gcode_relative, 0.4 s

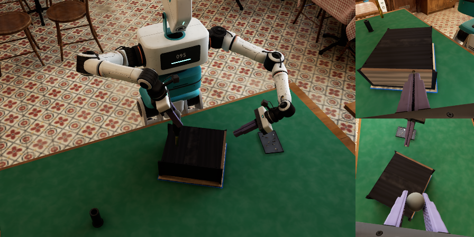R 495 -149 1124, 9 41 -91, 98 -21 0, 34. L 489 148 915, -27 -76 -59, -94 33 1, 2. Base. Camera 1446 -502 2160, -66 24 -71, 36 93 -2

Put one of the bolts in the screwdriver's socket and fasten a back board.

T1 G91 G1 X-21.8 Y94.8 Z10.1 A0.0 B0.2 C6.7 S0.8
T2 G91 G1 X-26.1 Y-90.6 Z5.0 A-18.0 B6.2 C-0.7 S0.2
